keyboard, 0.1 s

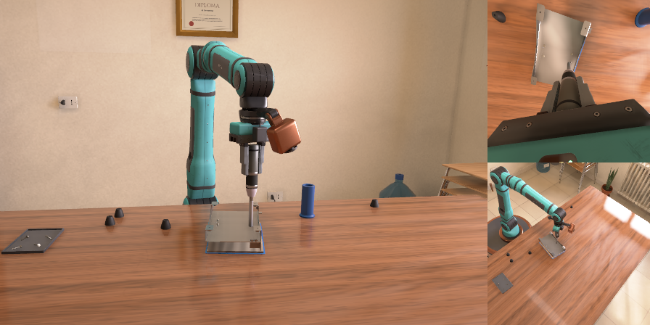R 24 229 1005, -1 100 0, 87 1 49, 30. Base. Camera 418, 0 21 98, 100 -2 0

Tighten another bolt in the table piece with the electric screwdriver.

> a8 r9 w3 x30
